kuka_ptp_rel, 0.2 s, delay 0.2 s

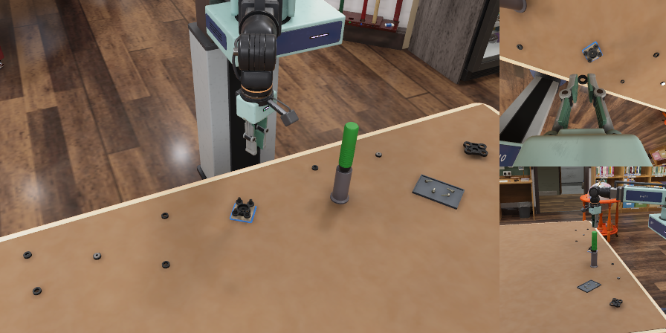R joints 26 92 10 25 0 -92 -50, 493 -219 202, -1 0 -100, 40 -92 -1, 17. Torso joints 685. Base. Camera 1267 -573 879, -69 30 -66, 40 92 0

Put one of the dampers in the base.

PTP_REL {A1 0.29, A2 -2.72, A3 1.6, A4 1.4, A5 0.00, A6 2.73, A7 -0.27}
GRIP(11.4)
